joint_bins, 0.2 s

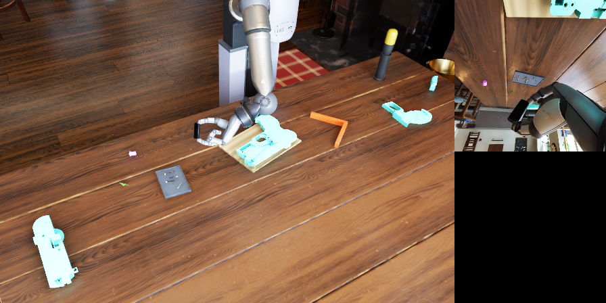R joints 123 21 -11 79 -81 -63 -10, 443 -521 139, -53 -85 6, 43 -33 -84, 27, tips 14 11 104, 13 64 105, 5 38 52, -9 36 47. Torso joints 686. Base. Camera 1272 -918 884, -64 38 -67, 50 87 1

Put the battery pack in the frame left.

128 127 133 127 132 120 154 37 128 128 128 128 128 128 128 128 128 128 128 128 127 128 128 128
